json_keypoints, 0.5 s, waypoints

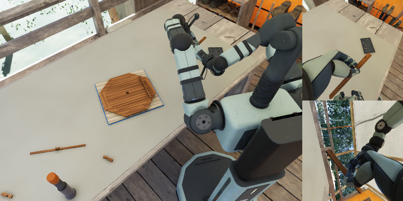R 531 83 220, 86 -4 -51, 43 58 69, 17, tips 14 19 91, 14 60 91, 6 37 62, -8 34 55. L 573 44 230, -44 -63 -64, -83 2 55, 4, tips 12 -31 105, 18 -48 105, 4 -47 105, -10 -46 103. Base. Camera -352 469 994, 61 -10 -79, -20 -98 -4
{"right": {"points": [427.6, 88.1, 280.4, 523.0, 72.4, 206.8, 539.0, 94.1, 232.3], "thumb": [13.9, 18.7, 90.7], "index": [14.3, 59.9, 91.3], "middle": [5.6, 36.7, 62.4], "ring": [-8.4, 33.8, 55.3]}, "left": {"points": [625.7, 119.0, 307.5, 563.3, 43.7, 237.0, 583.0, 43.3, 223.9], "thumb": [12.5, -31.0, 104.9], "index": [17.9, -47.5, 105.0], "middle": [3.5, -47.0, 104.8], "ring": [-10.5, -46.4, 102.9]}, "base": [0.0, 0.0, 0.000]}

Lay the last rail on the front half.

{"right": {"points": [406.0, 90.8, 293.0, 501.1, 74.1, 219.4, 517.4, 95.8, 245.0], "thumb": [13.7, 18.5, 90.7], "index": [14.4, 59.9, 91.3], "middle": [5.6, 37.0, 61.8], "ring": [-8.4, 33.3, 55.7]}, "left": {"points": [625.3, 119.8, 307.8, 564.5, 44.4, 236.3, 581.2, 44.0, 225.3], "thumb": [13.2, -38.4, 102.6], "index": [17.6, -43.7, 103.6], "middle": [4.0, -44.2, 103.0], "ring": [-10.3, -45.5, 102.6]}}
